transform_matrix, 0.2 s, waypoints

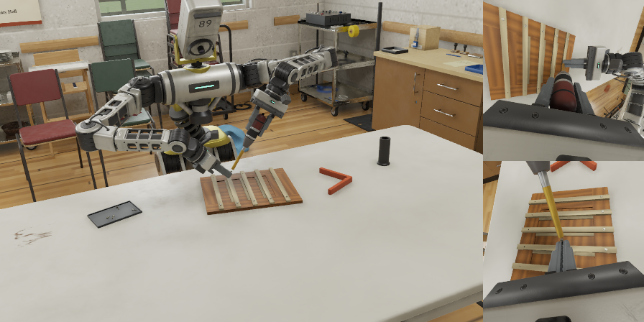R 404 -39 83, 0 72 -70, 100 0 0, 2. L 405 67 218, 0 -57 -82, -26 -79 55, 36. Base. Camera 1744 -518 734, -85 34 -39, 39 92 -5
right matrix: -0.003 1.000 -0.002 0.404 0.696 0.004 0.718 -0.039 0.718 0.000 -0.696 0.083; gripper: 0.002
left matrix: 0.966 -0.257 -0.003 0.405 -0.213 -0.794 -0.570 0.067 0.144 0.552 -0.822 0.218; gripper: 0.036
base: 0.000 0.000 0.000

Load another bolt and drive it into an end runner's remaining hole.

right matrix: -0.004 1.000 -0.002 0.404 0.696 0.004 0.718 -0.039 0.718 0.001 -0.696 0.083; gripper: 0.000
left matrix: 0.966 -0.257 -0.003 0.405 -0.212 -0.792 -0.572 0.067 0.145 0.553 -0.820 0.219; gripper: 0.000
